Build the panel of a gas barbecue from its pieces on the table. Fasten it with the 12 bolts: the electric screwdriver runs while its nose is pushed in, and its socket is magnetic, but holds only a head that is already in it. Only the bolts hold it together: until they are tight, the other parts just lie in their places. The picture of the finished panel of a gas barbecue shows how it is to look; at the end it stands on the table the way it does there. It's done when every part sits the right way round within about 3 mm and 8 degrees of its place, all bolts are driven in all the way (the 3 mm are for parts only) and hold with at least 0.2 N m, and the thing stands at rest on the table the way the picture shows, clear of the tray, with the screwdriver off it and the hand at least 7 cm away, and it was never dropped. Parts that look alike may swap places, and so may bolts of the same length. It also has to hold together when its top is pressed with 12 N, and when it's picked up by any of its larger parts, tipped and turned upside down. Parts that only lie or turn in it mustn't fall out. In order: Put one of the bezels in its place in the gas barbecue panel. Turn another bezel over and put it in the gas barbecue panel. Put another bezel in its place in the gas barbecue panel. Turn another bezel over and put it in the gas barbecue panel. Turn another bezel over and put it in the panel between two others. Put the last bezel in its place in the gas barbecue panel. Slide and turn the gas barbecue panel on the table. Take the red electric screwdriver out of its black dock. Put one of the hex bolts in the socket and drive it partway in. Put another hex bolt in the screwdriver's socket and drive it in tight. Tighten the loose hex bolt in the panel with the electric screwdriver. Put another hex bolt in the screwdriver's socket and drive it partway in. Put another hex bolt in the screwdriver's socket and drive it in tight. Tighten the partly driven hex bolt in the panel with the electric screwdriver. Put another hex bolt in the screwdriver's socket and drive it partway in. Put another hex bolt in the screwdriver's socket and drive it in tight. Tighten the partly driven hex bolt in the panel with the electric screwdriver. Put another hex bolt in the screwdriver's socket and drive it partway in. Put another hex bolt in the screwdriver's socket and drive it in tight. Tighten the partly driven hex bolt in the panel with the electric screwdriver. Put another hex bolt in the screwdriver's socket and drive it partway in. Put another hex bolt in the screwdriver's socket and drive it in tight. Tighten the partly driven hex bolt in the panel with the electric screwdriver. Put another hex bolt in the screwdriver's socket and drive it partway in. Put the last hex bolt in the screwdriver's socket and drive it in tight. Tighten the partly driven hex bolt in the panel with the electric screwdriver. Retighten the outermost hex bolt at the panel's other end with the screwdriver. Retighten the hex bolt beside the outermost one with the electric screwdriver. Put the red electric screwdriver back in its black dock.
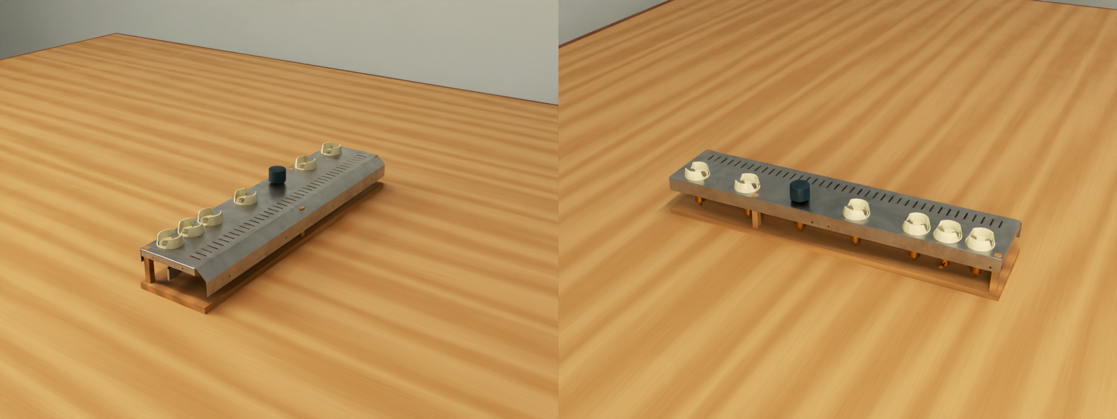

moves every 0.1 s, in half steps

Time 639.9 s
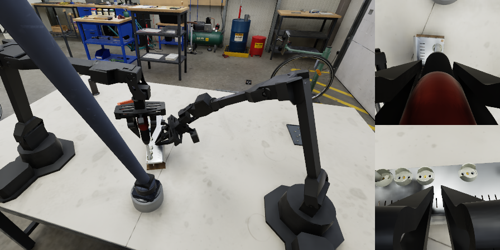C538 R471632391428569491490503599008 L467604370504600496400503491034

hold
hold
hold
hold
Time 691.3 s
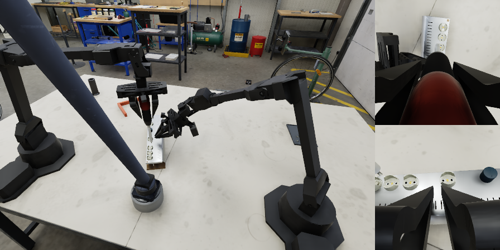C538 R471629397428568490489503599008 L468594380504600496401504489034

R494518505505500496500 L492514459
R496510505 L495502476
R498506501503500500500 L497494490499502491500
R498504501 L499486496
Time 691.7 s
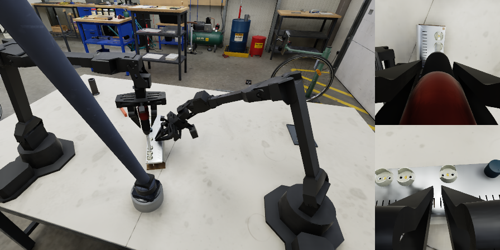C538 R471632397429569491489502599009 L467599376503600496400503492034

R499502498500500500500
hold
hold
hold
hold
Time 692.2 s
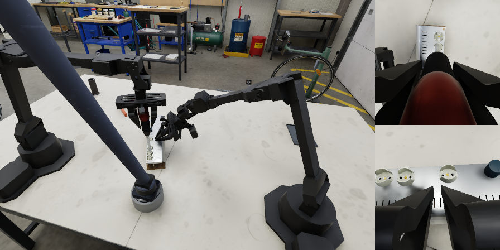C538 R470632397429569491489502599009 L467600376503600495400503492034

hold
hold
hold
hold
hold
